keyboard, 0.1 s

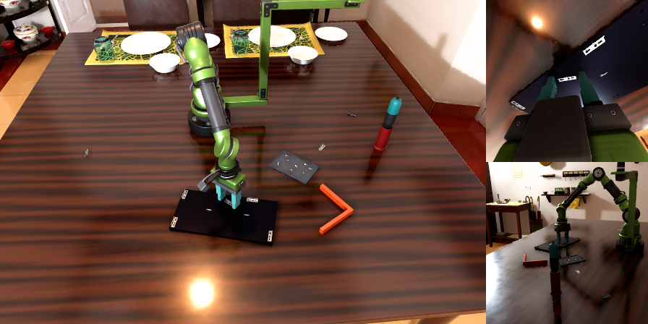R -46 836 682, 0 100 0, 81 0 -59, 46. Camera 865, 0 70 71, 100 0 0

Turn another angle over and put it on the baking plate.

> f1
